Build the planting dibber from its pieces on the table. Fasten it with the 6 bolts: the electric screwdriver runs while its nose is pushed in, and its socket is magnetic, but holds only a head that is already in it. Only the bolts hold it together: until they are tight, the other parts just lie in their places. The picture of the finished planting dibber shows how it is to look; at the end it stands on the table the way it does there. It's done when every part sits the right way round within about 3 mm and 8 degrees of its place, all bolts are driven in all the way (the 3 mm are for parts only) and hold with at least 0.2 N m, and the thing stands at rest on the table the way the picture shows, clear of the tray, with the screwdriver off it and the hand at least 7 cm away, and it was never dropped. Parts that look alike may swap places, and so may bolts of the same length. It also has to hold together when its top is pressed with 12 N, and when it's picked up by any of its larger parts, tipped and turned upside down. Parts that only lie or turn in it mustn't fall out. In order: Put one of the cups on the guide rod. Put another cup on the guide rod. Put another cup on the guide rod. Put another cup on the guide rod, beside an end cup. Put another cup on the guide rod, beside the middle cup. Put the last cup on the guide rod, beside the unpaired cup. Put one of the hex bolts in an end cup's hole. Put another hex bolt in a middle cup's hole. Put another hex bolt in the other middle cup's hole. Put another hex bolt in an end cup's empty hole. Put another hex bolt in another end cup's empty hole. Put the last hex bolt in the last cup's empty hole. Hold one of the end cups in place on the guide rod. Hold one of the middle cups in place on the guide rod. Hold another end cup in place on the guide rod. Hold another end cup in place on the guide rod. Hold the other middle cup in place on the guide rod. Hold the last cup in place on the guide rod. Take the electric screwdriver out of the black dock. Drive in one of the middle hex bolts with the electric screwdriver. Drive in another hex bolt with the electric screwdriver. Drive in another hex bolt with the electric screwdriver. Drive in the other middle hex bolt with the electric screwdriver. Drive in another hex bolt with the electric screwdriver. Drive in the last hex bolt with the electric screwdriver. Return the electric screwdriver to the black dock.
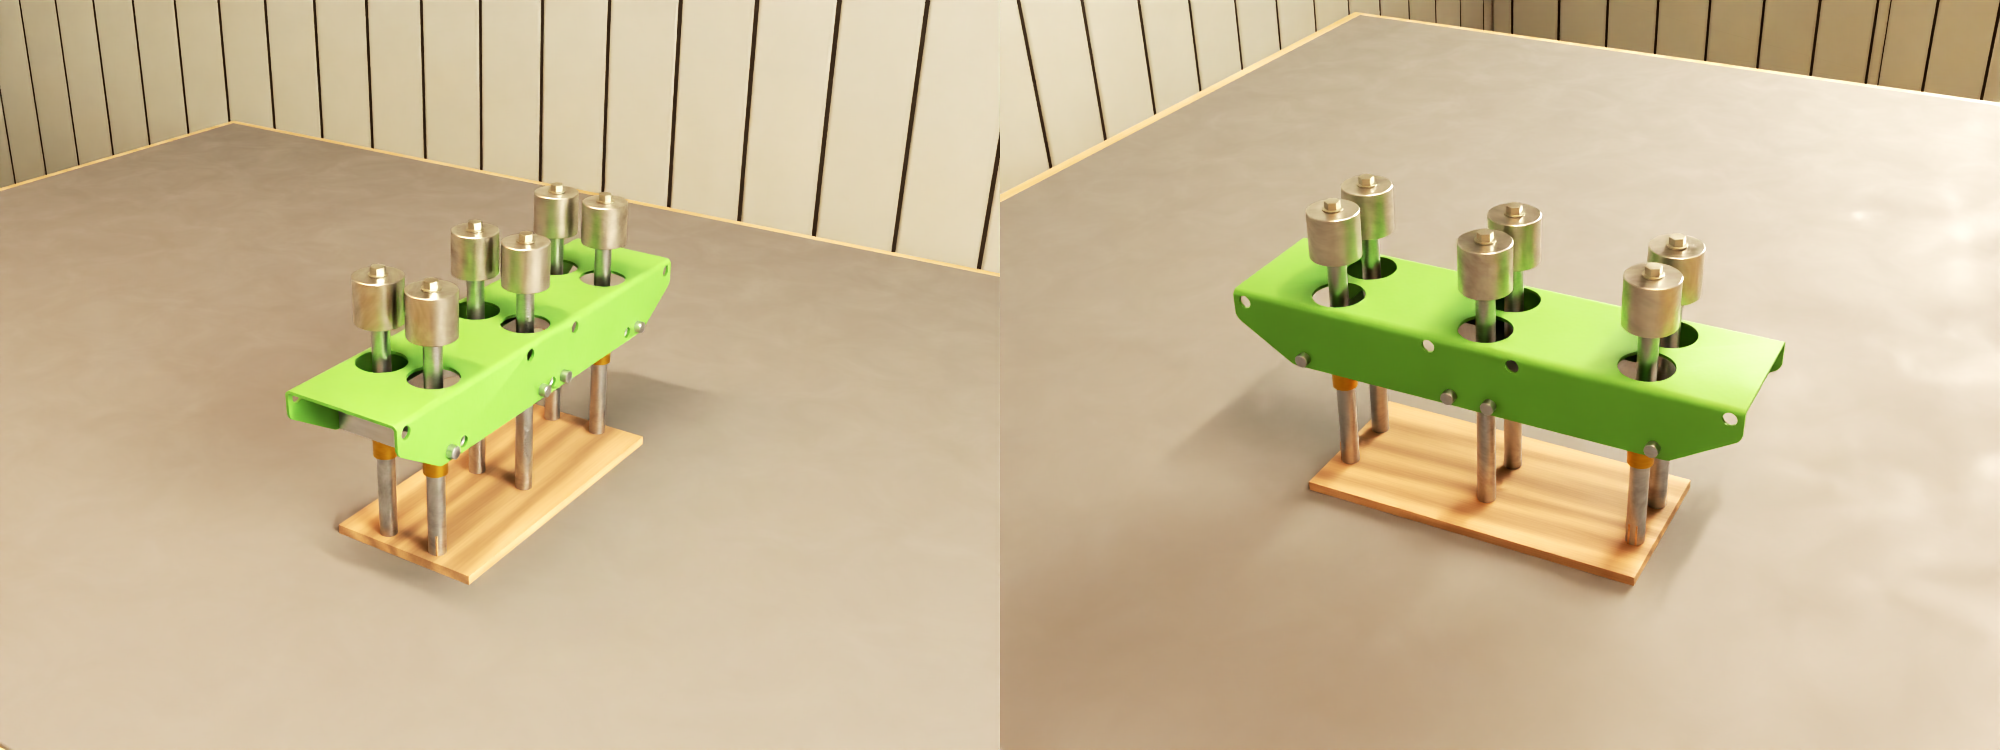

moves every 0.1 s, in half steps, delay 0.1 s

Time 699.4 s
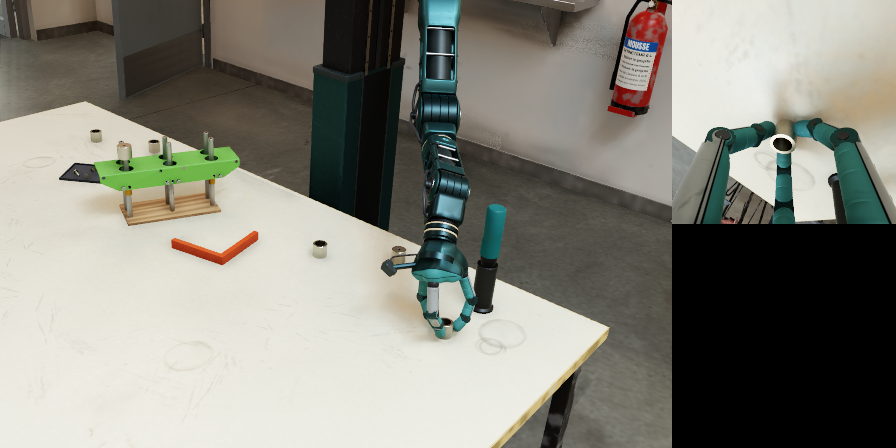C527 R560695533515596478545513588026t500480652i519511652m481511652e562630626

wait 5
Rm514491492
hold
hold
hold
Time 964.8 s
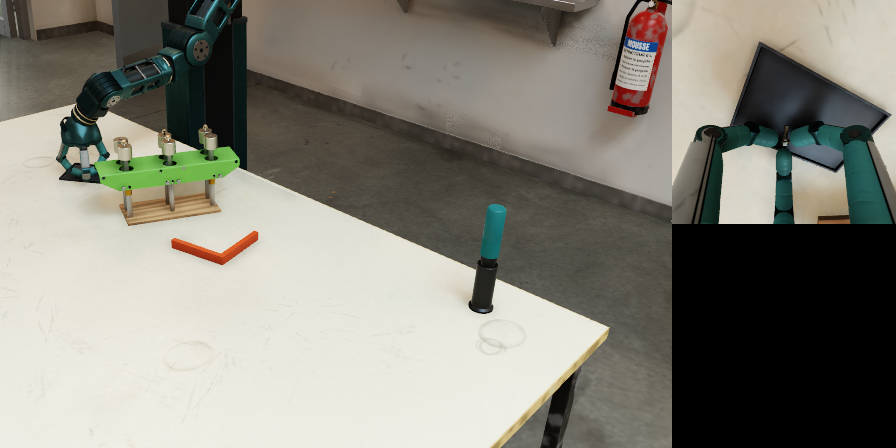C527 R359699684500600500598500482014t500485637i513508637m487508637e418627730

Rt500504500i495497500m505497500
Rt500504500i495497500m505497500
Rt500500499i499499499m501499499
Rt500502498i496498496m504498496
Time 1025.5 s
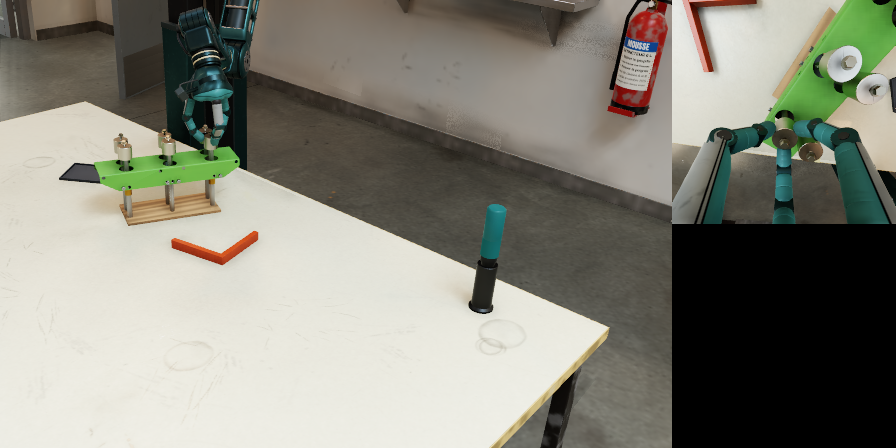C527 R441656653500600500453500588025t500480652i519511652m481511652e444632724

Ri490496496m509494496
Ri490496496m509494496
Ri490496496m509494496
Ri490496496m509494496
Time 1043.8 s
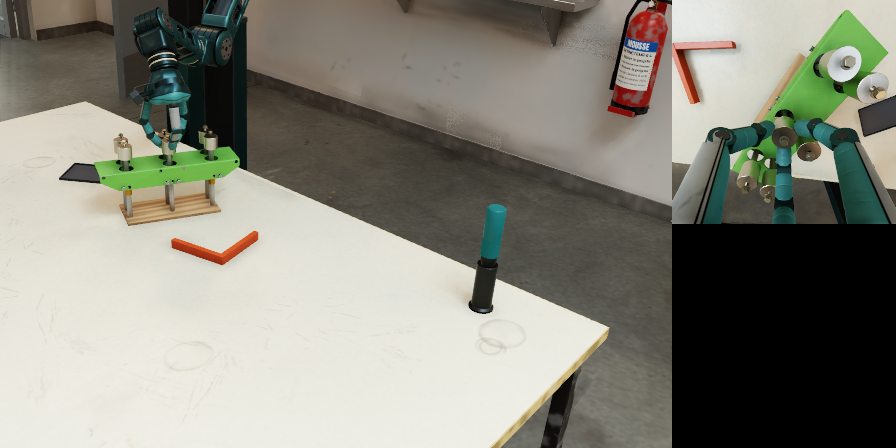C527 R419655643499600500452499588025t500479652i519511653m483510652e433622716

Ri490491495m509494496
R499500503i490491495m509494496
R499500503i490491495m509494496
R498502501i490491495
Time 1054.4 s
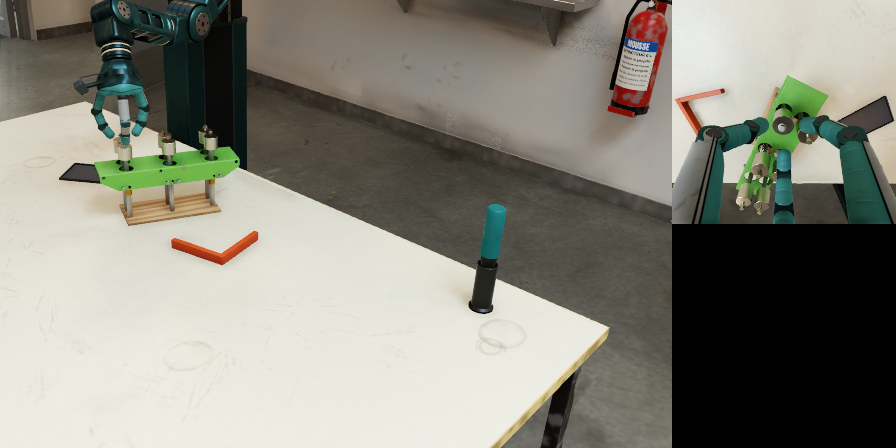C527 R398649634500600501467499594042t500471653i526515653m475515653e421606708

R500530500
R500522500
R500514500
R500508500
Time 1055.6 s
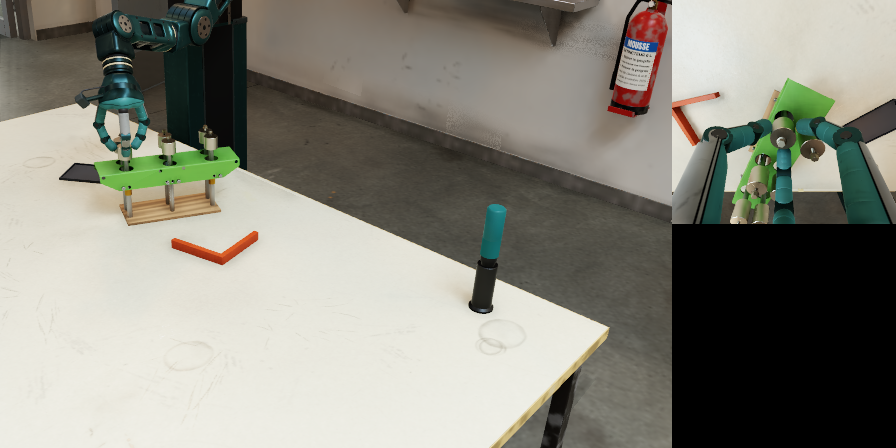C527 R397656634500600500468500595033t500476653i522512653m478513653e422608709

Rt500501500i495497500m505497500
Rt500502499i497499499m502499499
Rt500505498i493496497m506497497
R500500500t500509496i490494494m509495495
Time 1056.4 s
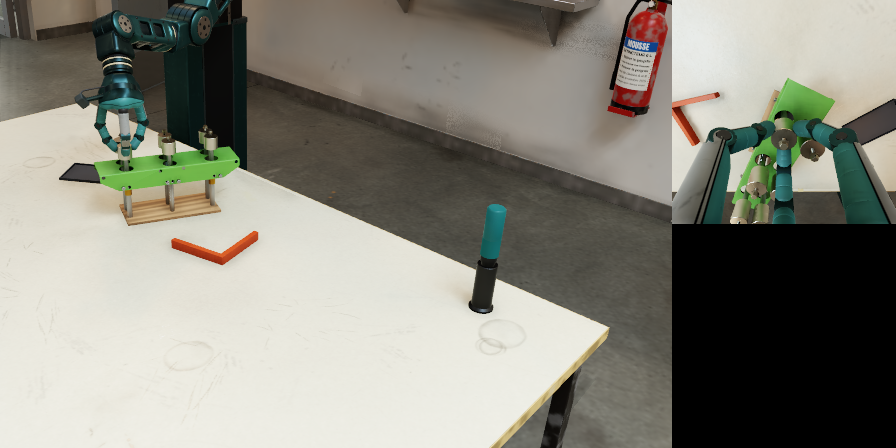C527 R397656634500600500468500595025t500479652i518511653m482511652e422608709

Rt500508497
hold
hold
hold
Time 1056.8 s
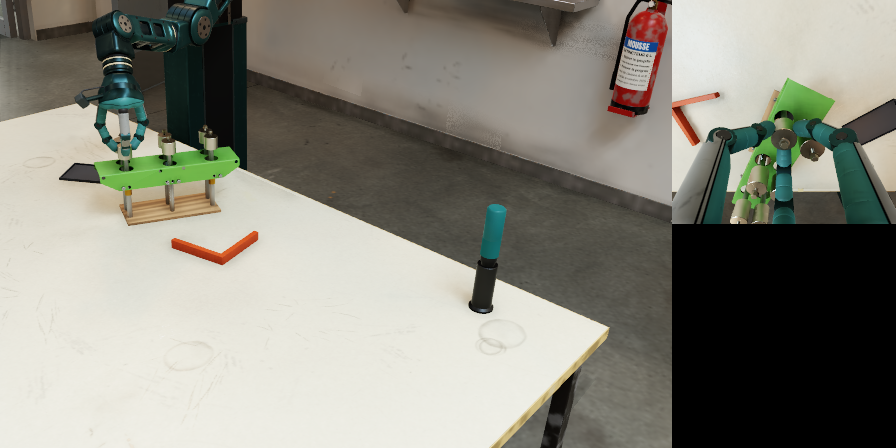C527 R397656634500600500468500595025t500479652i518511653m482511652e422608709

hold
hold
hold
hold
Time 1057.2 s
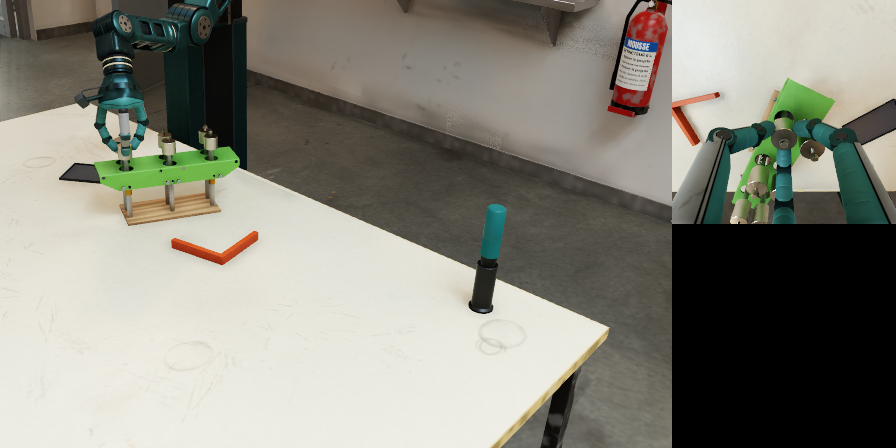C527 R397656634500600500468500595025t500479653i518511653m482511652e422608709

hold
hold
hold
Rm510494495
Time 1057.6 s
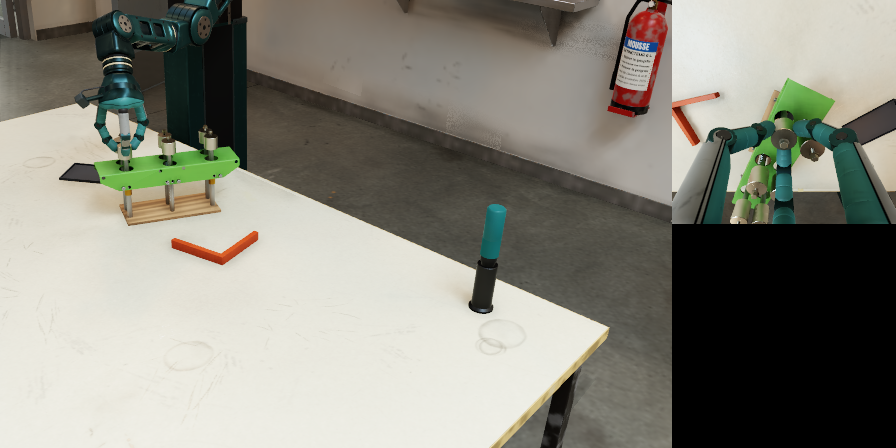C527 R397656634500600500468500595025t500479653i518511653m482511652e422608709

hold
hold
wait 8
R500498500
R499498498
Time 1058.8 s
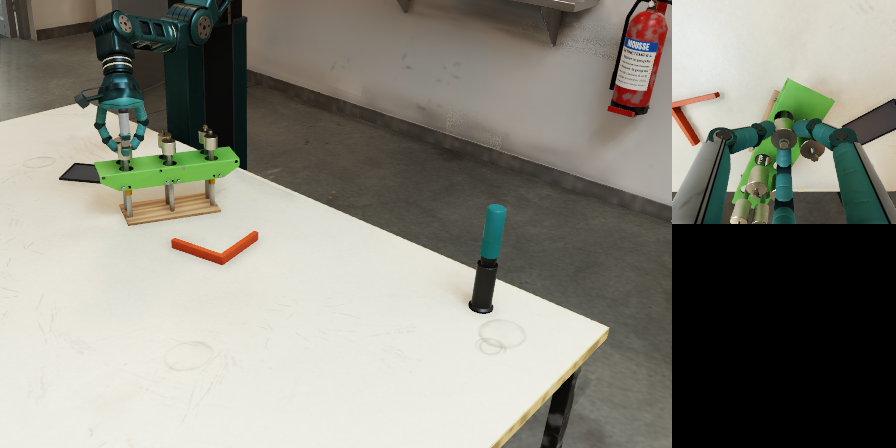C527 R397656634500600500468500595025t500479653i518511653m482511652e422608709

R497498499
hold
Rm509494496
R500498500m509494496
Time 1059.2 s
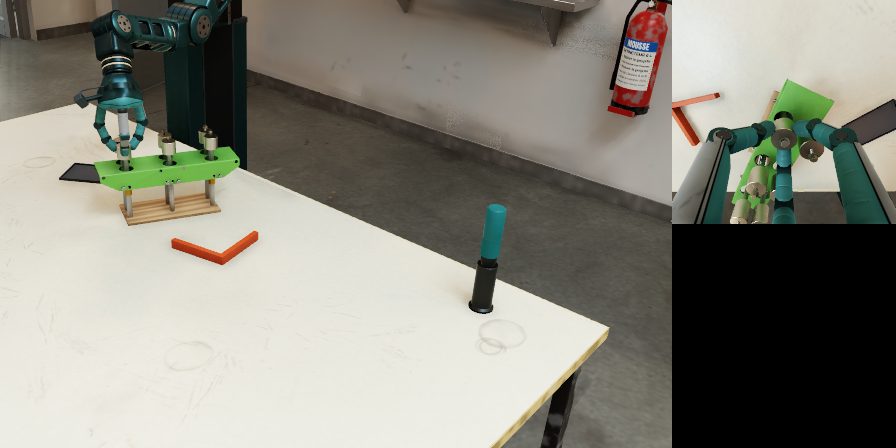C527 R397656634500600500468500595025t500479653i518511653m482511652e421607709

R502498499m509494495
R503498498m509494495
R504500500m509494495
R504500502m509494496
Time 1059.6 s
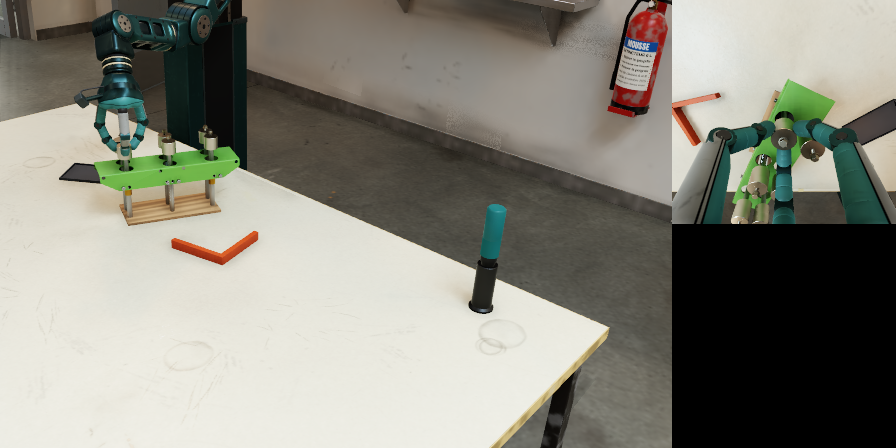C527 R397656633500600500468500595025t500479653i518511653m482511652e421607709

R503500505m509494496
Rm509494496
R498500504m509494496
R497498502m509493496
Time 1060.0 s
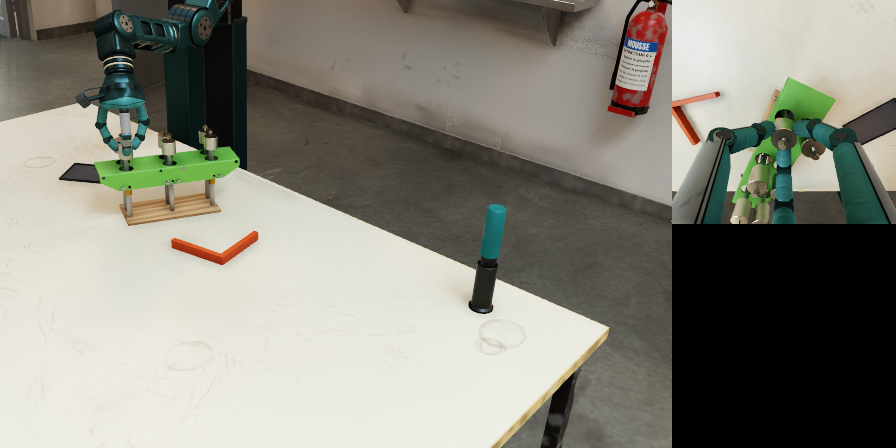C527 R398656634500600500468500595025t500479653i518511652m482511652e422608709

R496498500m509493496
R498498497m509493496
Ri491494496m509493496
R501500497i491494496m509493496
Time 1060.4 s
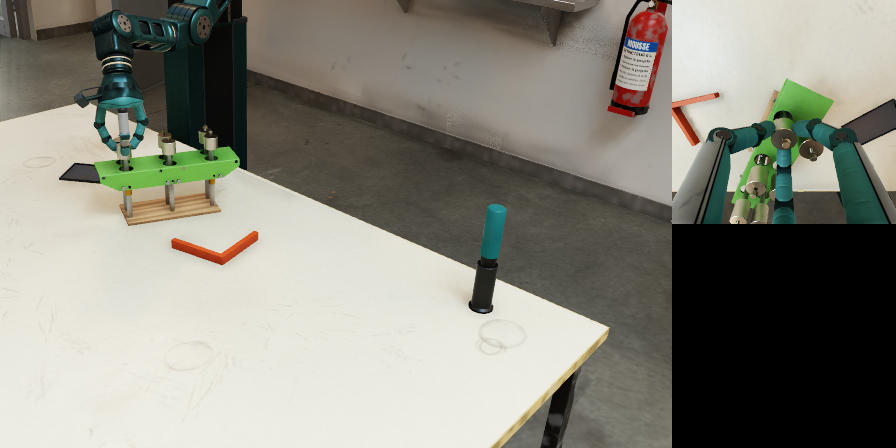C527 R397656634500600500468500595025t500479653i518511652m482511652e421608709

R502500499i491493495m509493495
R504498500i490493495m509493495
Ri490493495m509493495
R501498502i490493496m509493496
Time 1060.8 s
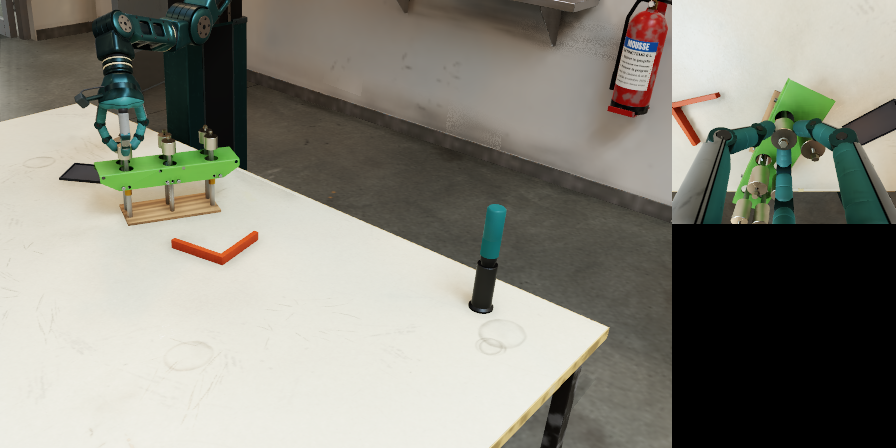C527 R398656634500600500468500595025t500479653i518511653m482511652e422607709

R499500503i490493496m509493496
Ri490493495m509493495
Ri490493495m509493496
Ri490493495m509493496
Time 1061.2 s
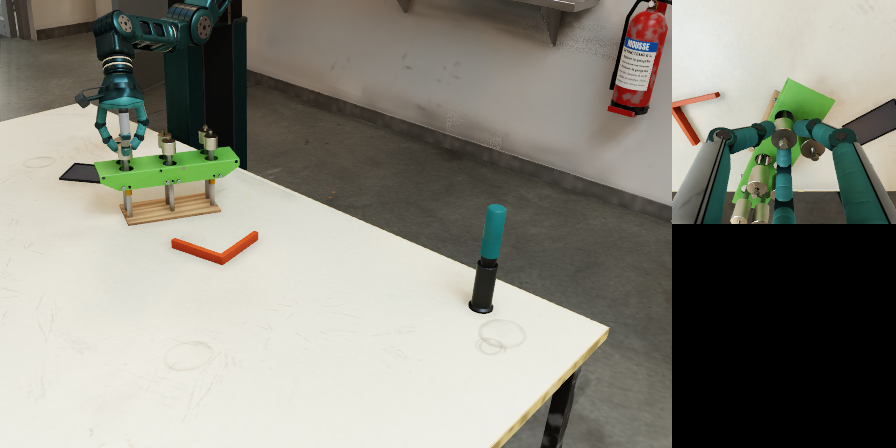C527 R397656634500600500468500595025t500479653i518511653m482511652e422608709

R500500500i490493495m509493495
Ri490493495m509493495
Ri490493495m509493495
Ri490493495m509493496
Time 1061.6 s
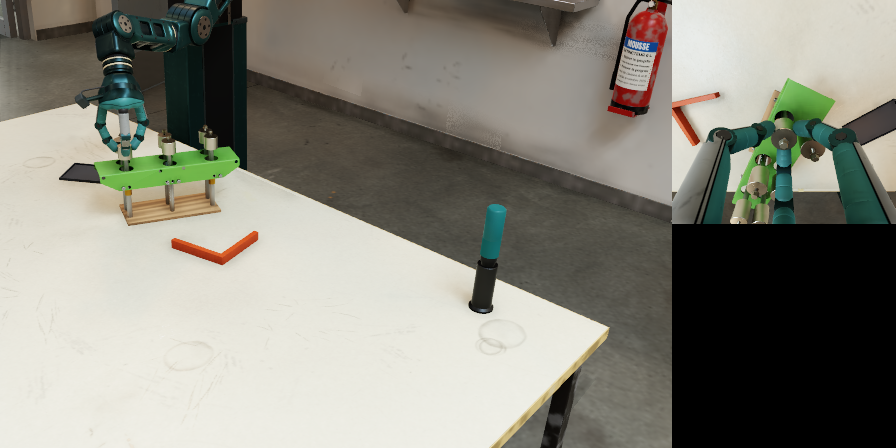C527 R397656634500600500468500595025t500479653i518511653m482511652e422608709

Ri490493495m509493496
Ri490493495m509493496
Ri490493495m509493495
Ri490493495m509493495
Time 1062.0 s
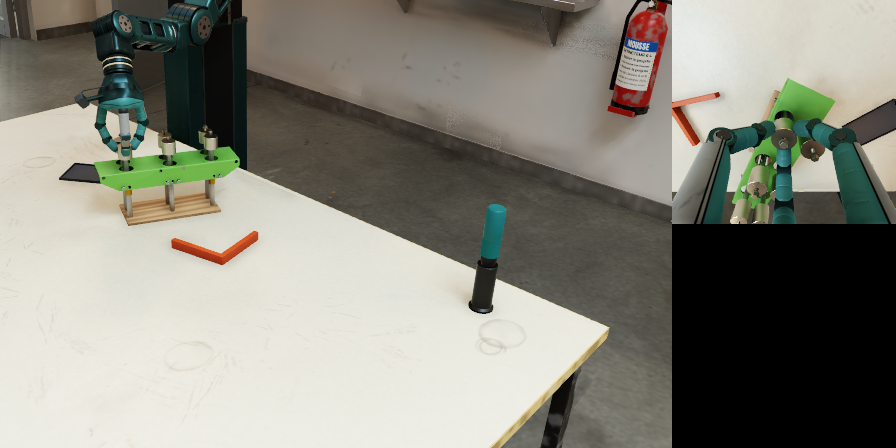C527 R397656634500600500468500595025t500479653i518511653m482511652e422608709

Ri490493495m509493495
Ri490493495m509493496
Ri490493495m509493496
Ri490493495m509493496
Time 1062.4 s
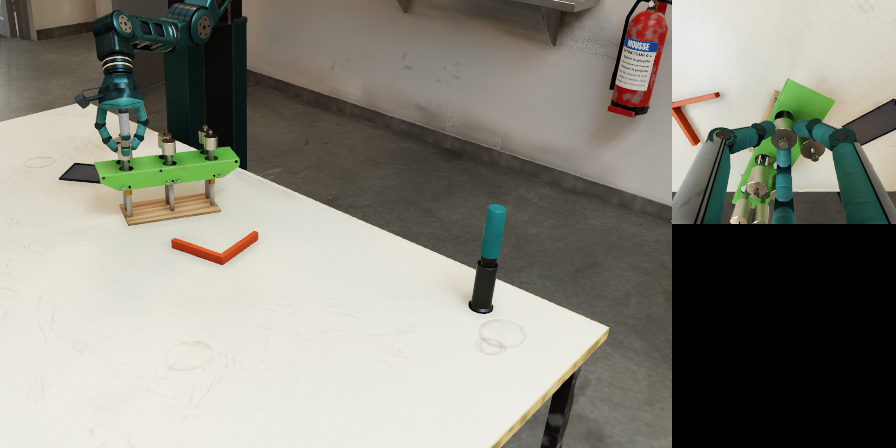C527 R397656634500600500468500595025t500479653i518511653m482511652e422608709

Ri490493495m509493496
Ri490493495m509493495
Ri490493495m509493495
Ri490493495m509493495
Ri490493495m509493496
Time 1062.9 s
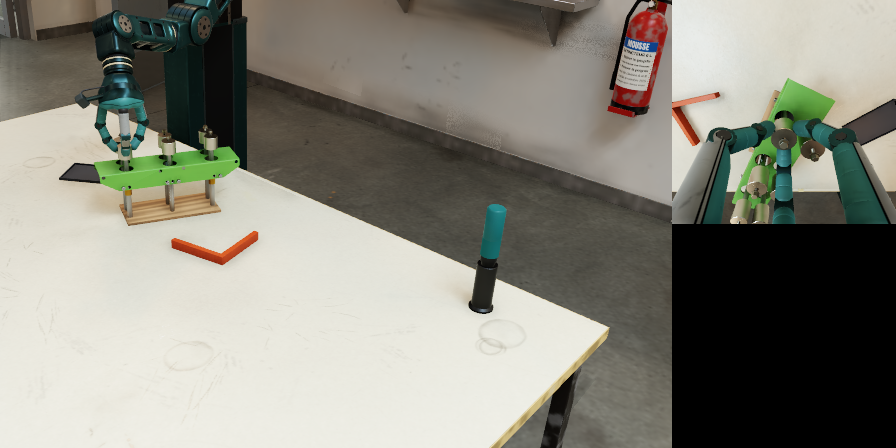C527 R397656634500600500468500595025t500479653i518511653m482511652e422608709

Ri490493495m509493496
Ri490493495m509493496
Ri490493495m509493496
Ri490493495m509493495
Ri490493495m509493495
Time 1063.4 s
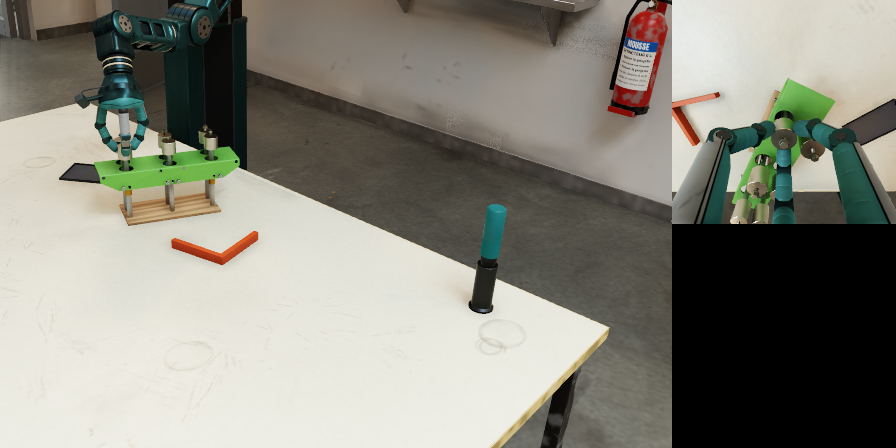C527 R397656634500600500468500595025t500479653i518511653m482511653e422608709

Ri490493495m509493495
Rt500505498i495496497m505496497
Rt500501500i499500500m501500500
Rt500499500i501500500m499500500
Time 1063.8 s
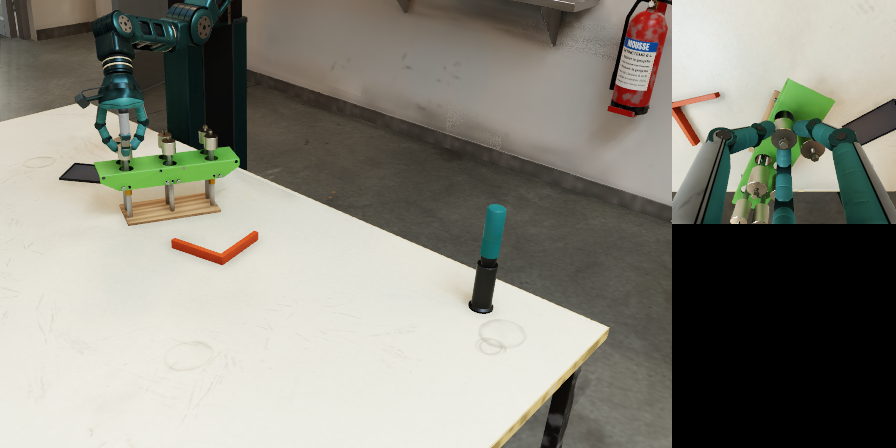C527 R397656634500600500468500595026t500479653i519511653m481511652e422608709

Rt500498500i501501500m499501500
Rt500498500i502501500m498501500
Rt500497500i502501500m498501500
Rt500494500i506503500m494503500
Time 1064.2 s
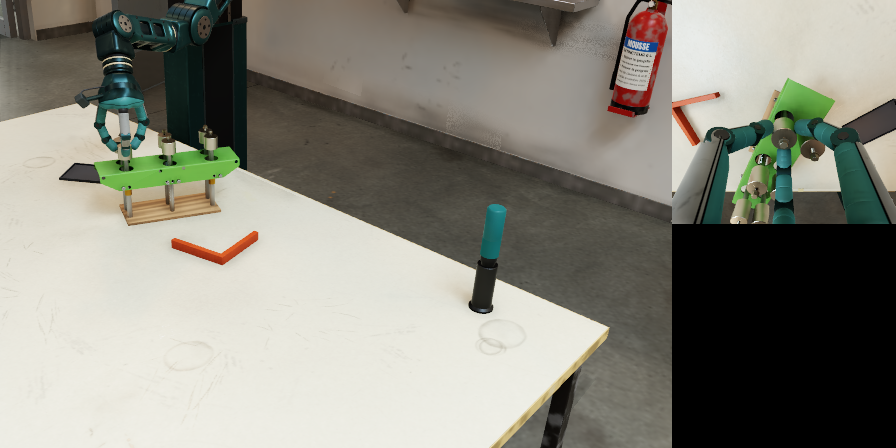C527 R397656634500600500468500595030t500477653i521512653m480512653e422608709

Rm495503500
hold
hold
hold
hold
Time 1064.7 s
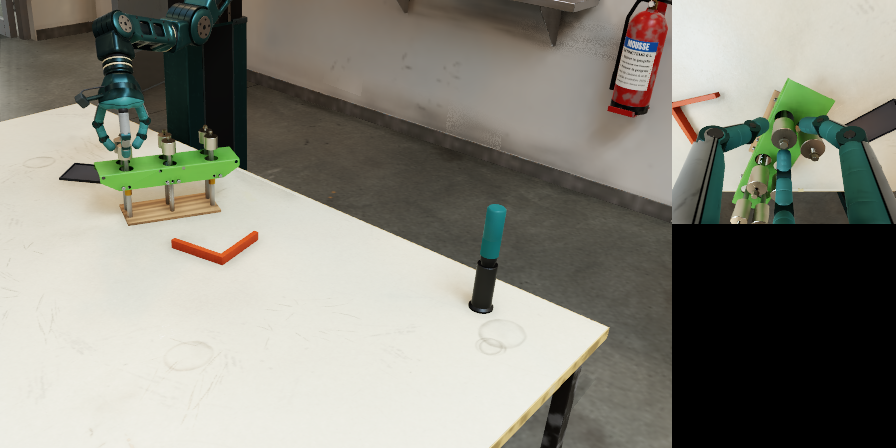C527 R397656634500600500468500595042t500471653i526515653m474515653e422608709

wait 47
R500494500
R499478498
R499460498
R497448502500502500500
R489446513500504500500
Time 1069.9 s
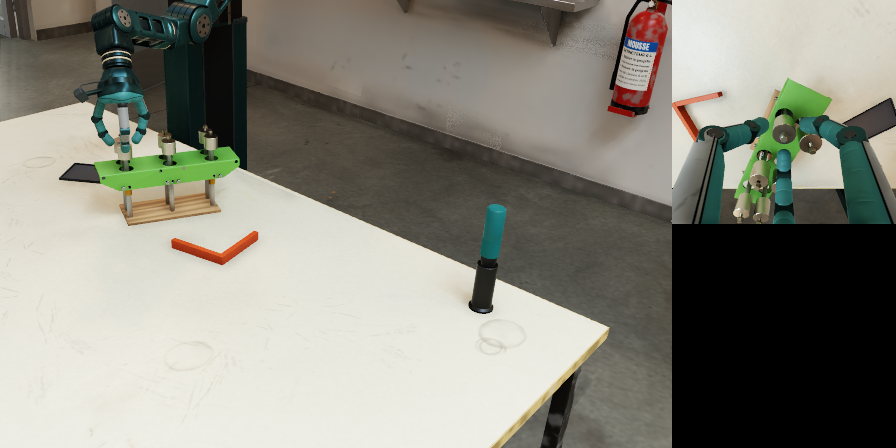C527 R397652634500600500468500595042t500471653i526515653m474515653e421606708

R472446538500508500500
R454454563500512500500
R439474581502514499500
R437492585502514499500
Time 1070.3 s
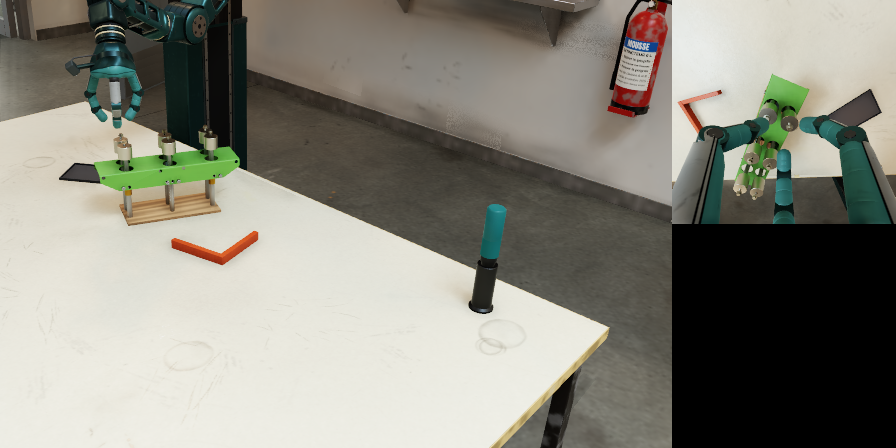C527 R392641641499600499473500596042t500471653i526515653m474515653e418608711

R445506575502514499500
R456512559502512499500
R468514540502508499500
R479512522
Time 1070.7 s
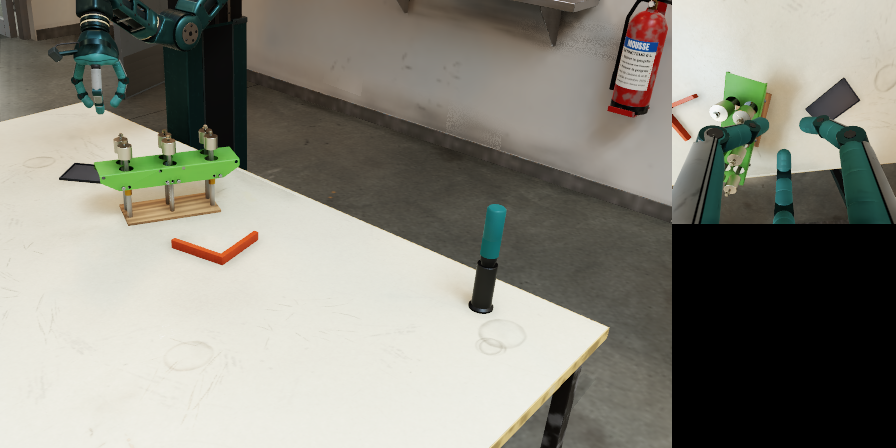C527 R380641657500600500483500599042t500471653i526515653m474515653e413615720

R490508511501502502500
hold
hold
hold
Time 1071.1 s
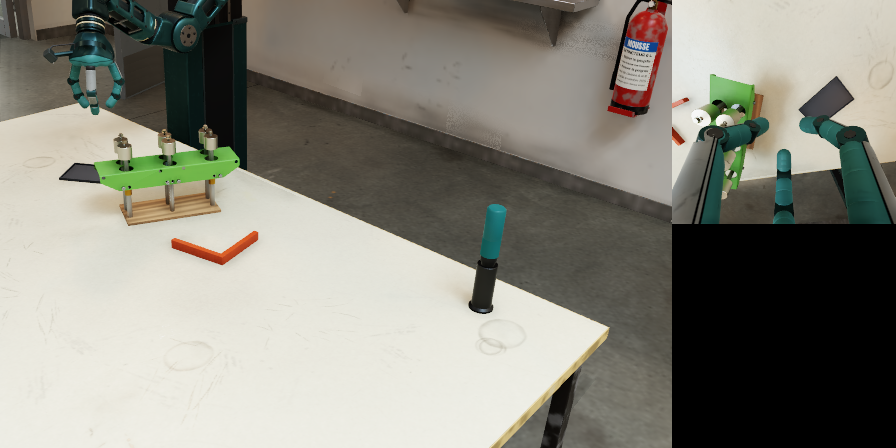C527 R377642660499600500485500599042t500471653i526515653m474515653e412616722

hold
B502500500
B508500500
B517500500
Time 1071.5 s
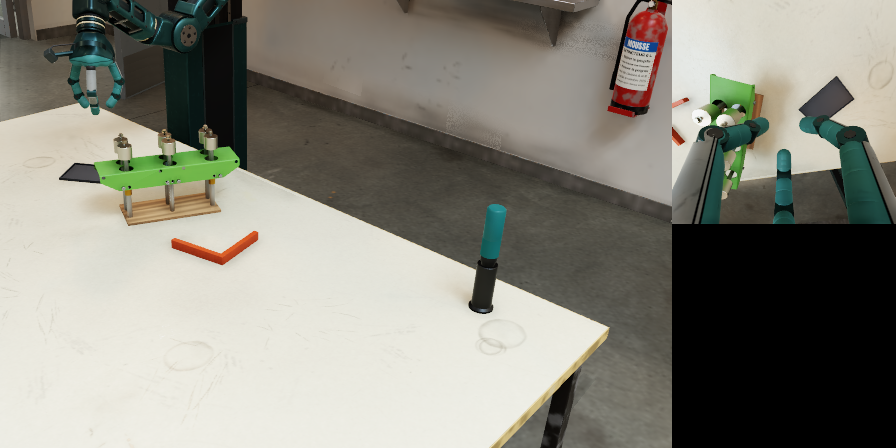C527 R377642660499600500485500599042t500471653i526515653m474515653e412616722

B528500500
R506500494 B538500500
B547500500
B554500500
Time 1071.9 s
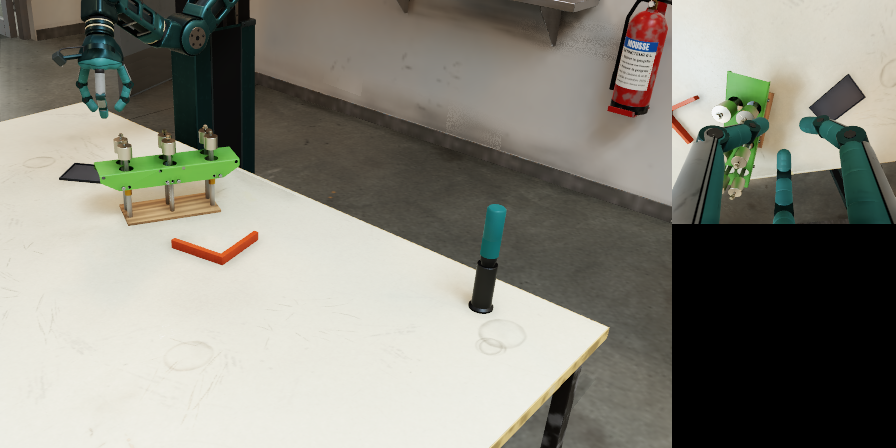C527 R385642653500600500485500599042t500471653i526515653m474515653e420616715

B560500500
B565500500
B568500500
B569500500
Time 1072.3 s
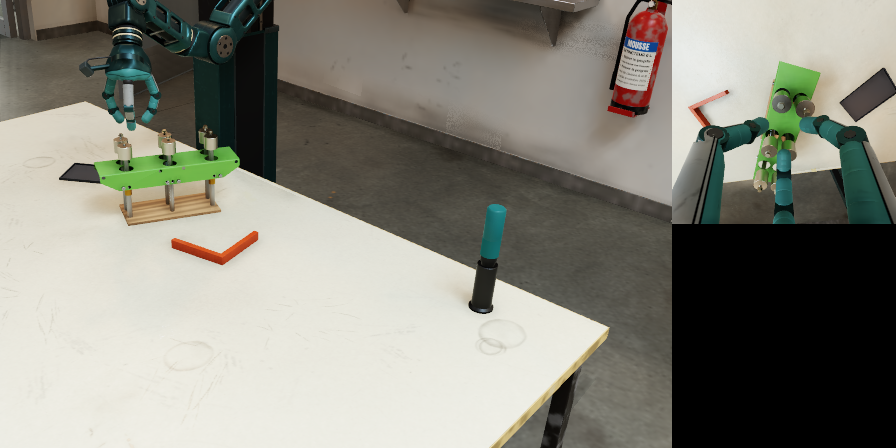C527 R404642636499600500485500599042t500471653i526515653m474515653e439616698

B568500500
B566500500
B562500500
B557500500
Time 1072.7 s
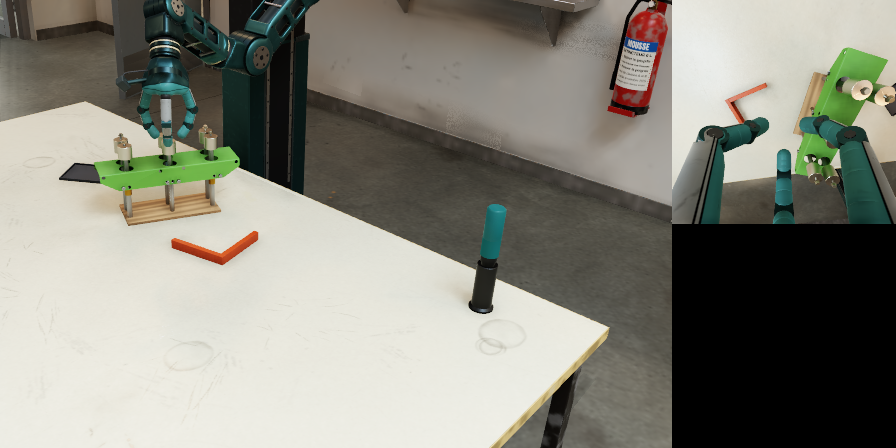C527 R427642616499600500485500599042t500471653i526515653m474515653e461616679

B550500500
B542500500
B533500500
B522500500
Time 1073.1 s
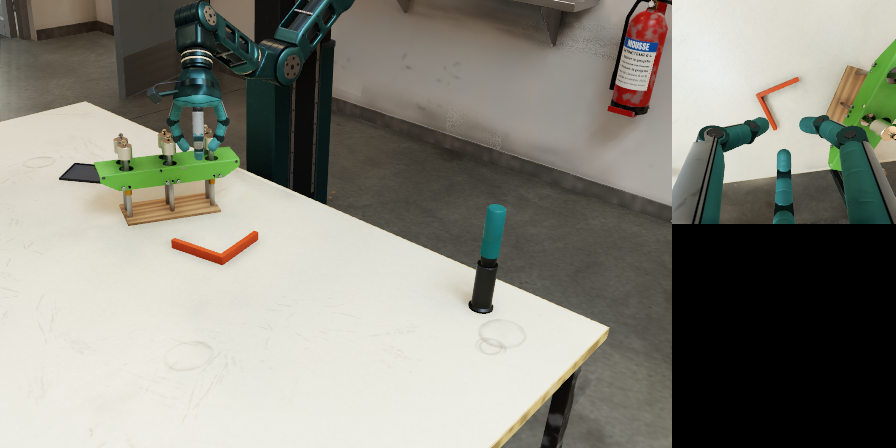C527 R444642602499600500485500599042t500471653i526515653m474515653e478616664

B512500500
B505500498
R491498508499502498500 B504500491
R480500512499504498500 B508500480
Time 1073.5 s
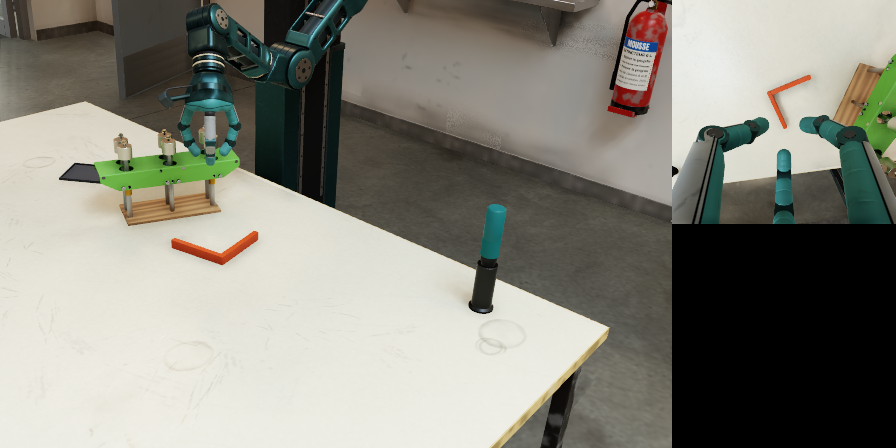C527 R448642597499600500485500599042t500471653i526515653m474515653e483616660

R468500517500508500500 B514500468
R463500519500510500500 B519499457
R463500523500510500500 B523499447
R465502526500508500500 B527499440
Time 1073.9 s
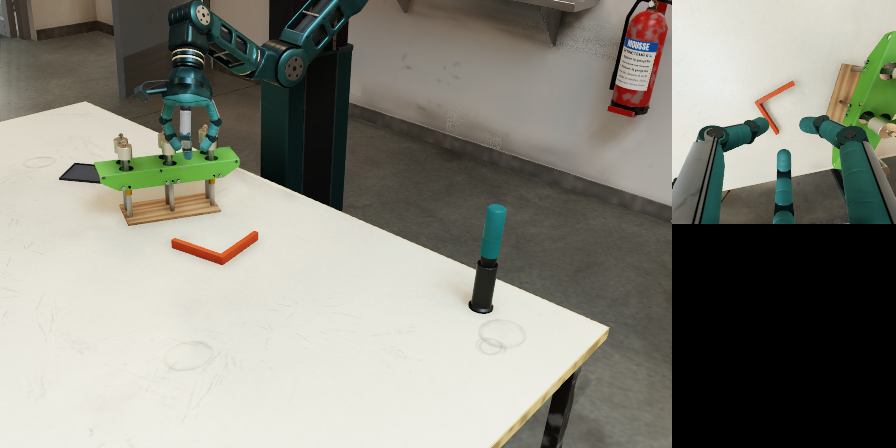C527 R435642604500600500499500600042t500471653i526515653m474515653e478615661

R470500527500508500500 B530498434
R476500524500508500500 B532498427
R481500521501506501500 B534497423
R485500516501504501500 B535497421
